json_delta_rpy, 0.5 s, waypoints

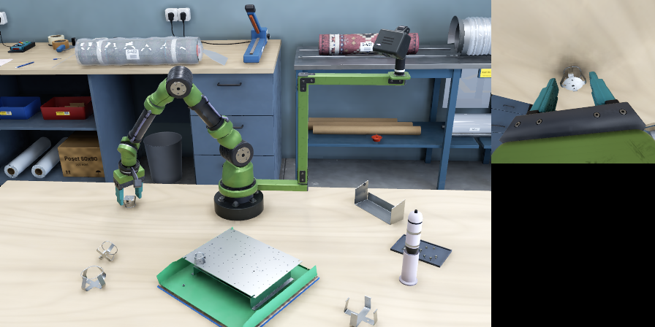R 3 -387 34, -19 -19 -96, 72 -70 -1, 60. Camera 1553 246 907, -90 -13 -42, -12 99 -4

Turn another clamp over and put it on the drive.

{"arm": {"position": {"x": 0.0, "y": 0.0, "z": -0.1}, "rotation": {"roll": 0.0, "pitch": 0.0, "yaw": -0.3}, "grip": 0.22}}
